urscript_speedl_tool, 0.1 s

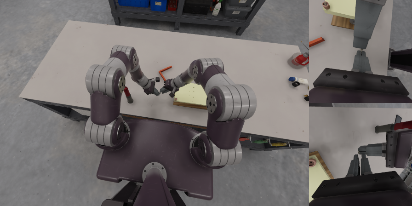R 57 795 438, -56 83 8, -82 -56 13, 10. L 20 829 434, 55 83 -9, -16 -1 -99, 2. Base. Camera 940, 0 92 40, 100 0 0

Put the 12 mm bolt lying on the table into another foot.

speedl(in_tool([0.001, -0.007, 0.030, 0.00, 0.00, 0.00]), a=5) # right
rq_move(228) # right
speedl(in_tool([0.000, 0.000, 0.000, 0.00, 0.00, 0.00]), a=5) # left
rq_move(254) # left
set_base([0.000, 0.000, 0.00])
